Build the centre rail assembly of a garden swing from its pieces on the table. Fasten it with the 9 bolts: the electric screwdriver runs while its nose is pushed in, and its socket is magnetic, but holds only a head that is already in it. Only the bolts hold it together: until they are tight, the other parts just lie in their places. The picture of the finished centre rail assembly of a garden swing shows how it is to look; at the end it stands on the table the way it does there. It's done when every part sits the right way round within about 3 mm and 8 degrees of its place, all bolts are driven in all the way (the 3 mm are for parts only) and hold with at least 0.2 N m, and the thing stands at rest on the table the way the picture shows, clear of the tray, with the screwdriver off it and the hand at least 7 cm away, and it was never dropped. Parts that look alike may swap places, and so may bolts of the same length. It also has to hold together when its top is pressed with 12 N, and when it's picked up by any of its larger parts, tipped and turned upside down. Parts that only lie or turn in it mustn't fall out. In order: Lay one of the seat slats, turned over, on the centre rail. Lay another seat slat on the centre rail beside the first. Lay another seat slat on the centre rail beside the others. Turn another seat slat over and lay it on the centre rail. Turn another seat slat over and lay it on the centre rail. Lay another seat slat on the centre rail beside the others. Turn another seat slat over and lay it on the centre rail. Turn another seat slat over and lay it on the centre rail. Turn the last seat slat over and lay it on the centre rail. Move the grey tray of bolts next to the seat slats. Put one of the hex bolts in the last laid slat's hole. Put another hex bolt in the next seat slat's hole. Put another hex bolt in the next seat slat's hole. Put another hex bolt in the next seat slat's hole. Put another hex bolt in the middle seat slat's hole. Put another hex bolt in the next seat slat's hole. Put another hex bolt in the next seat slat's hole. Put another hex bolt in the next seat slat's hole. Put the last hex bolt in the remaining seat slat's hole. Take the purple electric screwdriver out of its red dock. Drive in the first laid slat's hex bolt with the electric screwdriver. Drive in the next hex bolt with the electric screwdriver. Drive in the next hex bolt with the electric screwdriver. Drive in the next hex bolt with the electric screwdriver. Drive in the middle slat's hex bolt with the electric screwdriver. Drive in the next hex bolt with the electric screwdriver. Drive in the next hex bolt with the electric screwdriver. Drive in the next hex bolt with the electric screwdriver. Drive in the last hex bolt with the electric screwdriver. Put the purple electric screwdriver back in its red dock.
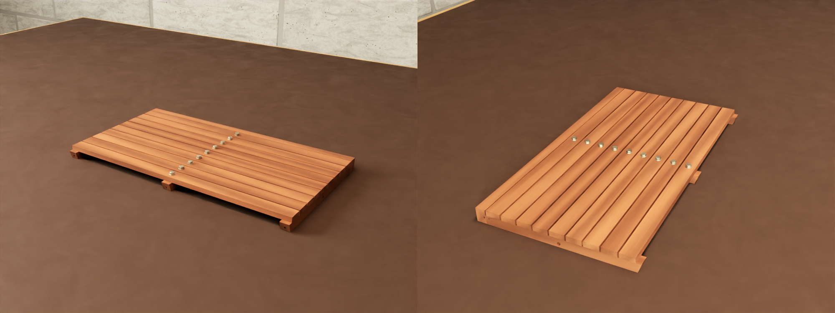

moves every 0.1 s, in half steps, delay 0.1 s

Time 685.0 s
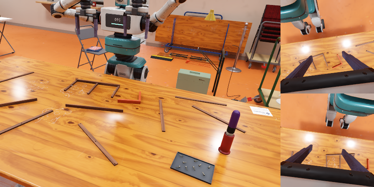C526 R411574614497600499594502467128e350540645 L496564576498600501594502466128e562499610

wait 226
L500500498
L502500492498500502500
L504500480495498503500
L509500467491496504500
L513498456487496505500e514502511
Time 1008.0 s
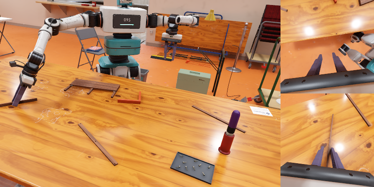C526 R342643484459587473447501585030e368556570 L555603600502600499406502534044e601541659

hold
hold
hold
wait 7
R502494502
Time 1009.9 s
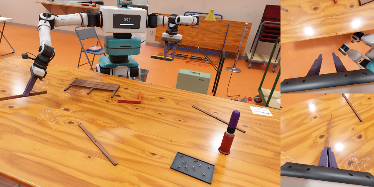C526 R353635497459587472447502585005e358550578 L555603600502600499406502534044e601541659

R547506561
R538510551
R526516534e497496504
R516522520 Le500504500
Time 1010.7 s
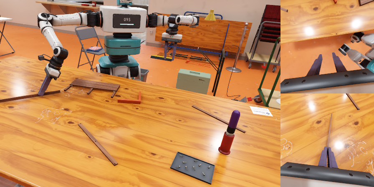C526 R364642511459587473447501585005e354550582 L555604600502600499406502534044e601541659

Re500496498
hold
hold
hold
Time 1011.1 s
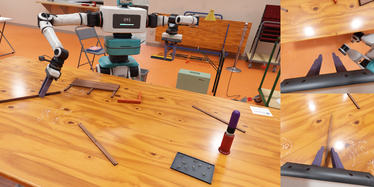C526 R364642511459587473447502585030e354550582 L555603600502600499406502534044e601541659

hold
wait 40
R500496500
R500482500
R502464500
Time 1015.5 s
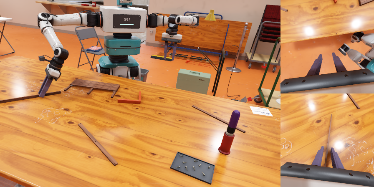C526 R364642511459587473447501585030e354550582 L555603600502600499406502534044e601541659

R504450503502498498500
R507444506504494499500
R518450512510486502500
R529460518514478501500
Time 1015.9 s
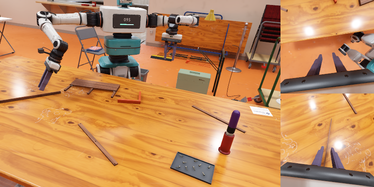C526 R366630512461588474444500583030e352548585 L555603600502600499406502534044e601541659

R540470525518470502500
R547478530520466500500
R549482529520464500500
R549484531520464500500
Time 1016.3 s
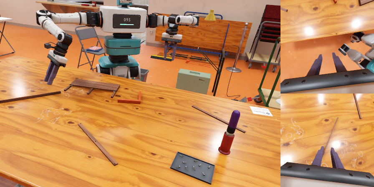C526 R375624518466591477426489567030e351547586 L555603600502600499406502534044e601541659

R553482531520462500500
R553480531521462498500
R551482531519462498500e506486493
R550486533519460498500 Le500502500
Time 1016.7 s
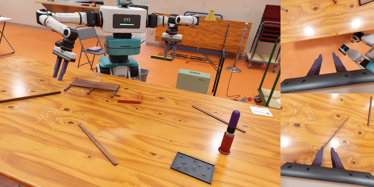C526 R386620525472594482410481540030e351545585 L555603600502600499406502534044e601541659

R550486533519460498500e508490493
R552484533517462497500
R553480529515462497500
R551484531515460497500
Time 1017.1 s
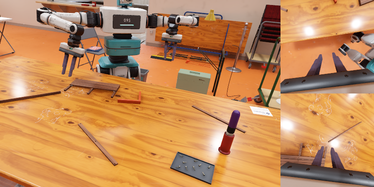C526 R398616532478597487403479508030e353543584 L555603600502600499406502534044e601542659

R551484531515460495500
R553482529515460495500
R553482529513458495500
R551484531511458494500
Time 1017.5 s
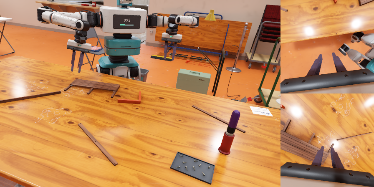C526 R409612538484598492405483474030e356541581 L555603600502600499406502534044e601542659

R552484533511460494500e515484489
R552482533511460494500 Le500496500
R552480533511460494500e515488487
R552482533510460492500
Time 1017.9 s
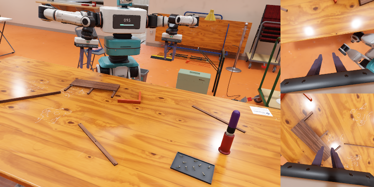C526 R421608545490599496418490444030e359537578 L555603600502600499406502534044e601542659

R553484531510458492500
R551480529508458491500
R543484527508464493500
R536488524506470493500
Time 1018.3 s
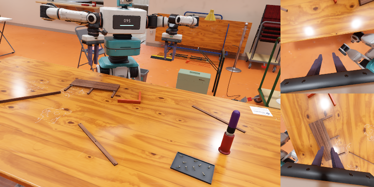C526 R433604552496600500439498421030e363536575 L555603600502600499406502534044e601543659

R527492516503480495500
R518494510503488496500
hold
hold
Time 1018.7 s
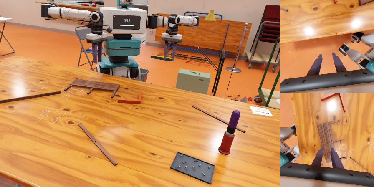C526 R438603555499600503451502413030e366535573 L555603600502600499406502534044e601543659

R500500500500500500500
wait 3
B500500501
R502500498 L502500502 B500500506
R511500496500496500500 L508500510500496500500 B500500516
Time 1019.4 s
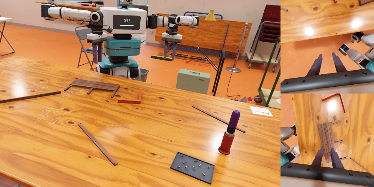C526 R439603555499600503451502413030e366535573 L555603600502600499406502534044e601543659

R524500495500494500500 L514500519500494500500e505496526 B500500527
R532498494500492500500 L517500526500492500500 B500500537
R533500497500492500500 L519500528500492500500 B500500546
R533500497500492500500 L516502530500492500500 B500500554
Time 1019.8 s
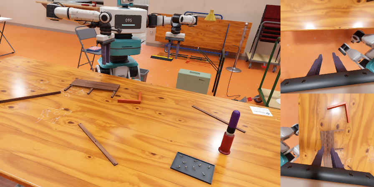C526 R454602552499600503464502407030e377534563 L563603614502600499402503520044e602542674

R531500498500492500500 L513500527500492500500 B500500561
R528500502500492500500 L511500525500492500500 B500500567
R524500503498494498500 L508500522500494500500 B500500572
R518498502498496498500 L504500519500496500500 B500500575
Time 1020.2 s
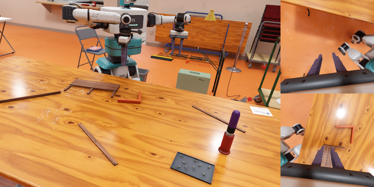C526 R484603554498600503489503401030e405533547 L573604640503600499400503495044e597544707

R514500503500496500500 L501498515500496500500 B500500576
R509500504 L500498508 B500500577
L501500504 B500500576
R498500500 B500500573
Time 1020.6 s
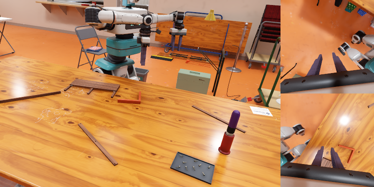C526 R512602562497600502515503401030e438533536 L576603670503600500405502469044e581544741

R495500497 L499500494 B500500568
R491500494500502500500 L500500488502502500500 B500500563
R486500491500504500500 L503500484502504500500 B500500557
R482500488500506498500 L504500480500506500500 B500500549
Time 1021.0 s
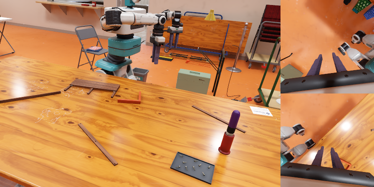C526 R531602573497600502534503406030e466533533 L573603691502600501413503451044e564544763

R480500486500506498500 L505500477500508500500 B500500539
R477500481500508500500 L506500473500508500500 B500500530
R475502481500508500500 L508500469500508500500 B500500520
R473500480500508500500e467498491 L509500467500508500500 B500500509
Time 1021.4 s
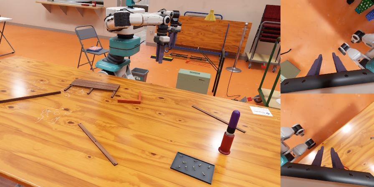C526 R537602578498600502539502408030e477534532 L571603698502600501416502446044e554543771

R474500478500508500500 L509500467500508500500
R477500481500508500500 L506500471500508500500
R484500489 L506500483
L504500493
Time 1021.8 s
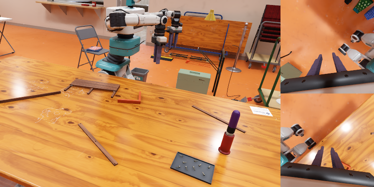C526 R532603574498600502535502406030e472534530 L573603692502600501413502451044e558542766

hold
R500500500
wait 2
R500500500500502500500
R500500500500500500500
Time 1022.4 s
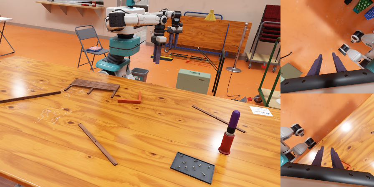C526 R532602574498600502535502406030e471535530 L573603692502600501413502450044e559542765

hold
hold
B494500500
B483500500
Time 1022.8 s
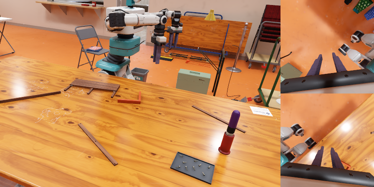C526 R532602574498600502535502406030e471535530 L573603692502600501413502450044e559542765

B471500500
B460500500
B451500501
B444500501
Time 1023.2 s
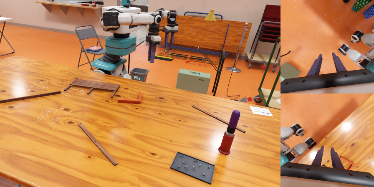C526 R521603578497600502535502406030e460535534 L562604696502600501413502450044e548542769

B440500501
B437500500
B437500500
B439500501
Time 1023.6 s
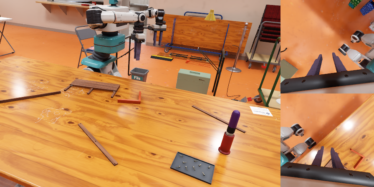C526 R496602587498600502535502406030e435535543 L537603705502600501413502450044e523542779

B444500501
B450500500
B458500500
B468500500
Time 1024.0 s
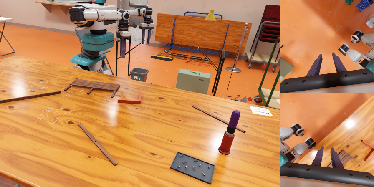C526 R472602596498600501535502406030e412535552 L513603714502600501413502450044e499542788

B480500500
B491500500
R500502498 L503502496 B498500496
R493502492500502500500 L504502489500502500500 B501500486
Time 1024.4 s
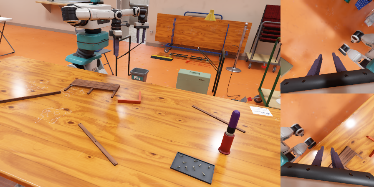C526 R463602600498600501535502406030e402535555 L503603718503600501413503450044e489542791

R480500486500506500500 L505500477500506500500 B501500473
R471500482500510500500 L505498466500510500500 B500500461
R468500479500510500500 L504500462500510500500 B499500451
R467500483500508500500 L504500462500508500500 B499500442
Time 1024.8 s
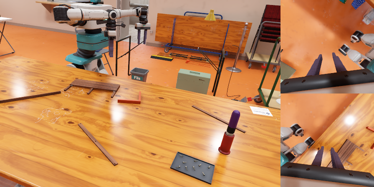C526 R452602592498600502524502403030e387536555 L506603705502600500408502461044e499542779

R468500487500508500500 L501500465500508500500 B500500435
R473500490500508500500 L498500471500508500500 B500500430
R479500492502506502500 L498500479500506500500 B500500427
R484500497502504502500 L497500485 B500500426
